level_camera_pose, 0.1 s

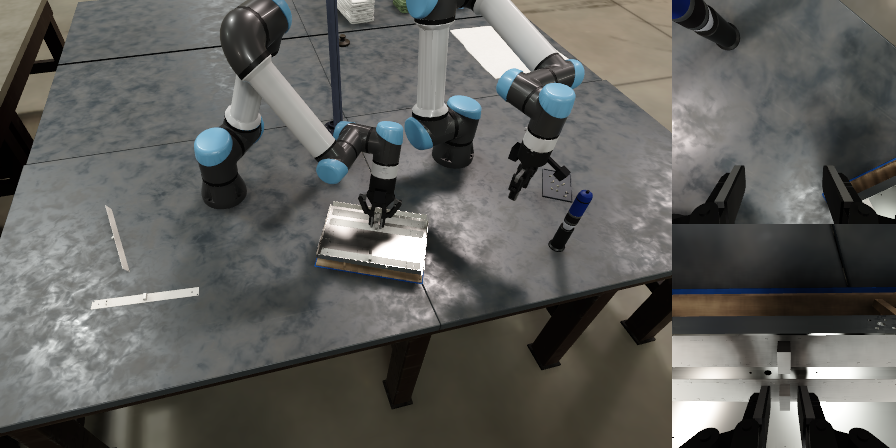R 126 1011 926, -9 94 -34, 98 1 -21, 22. L 502 846 896, 0 100 0, -66 -1 -75, 60. Camera 1076, 0 74 67, 100 0 0
R532753481491594466598501479022 L626712474500600500434499425060

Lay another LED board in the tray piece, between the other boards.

hold
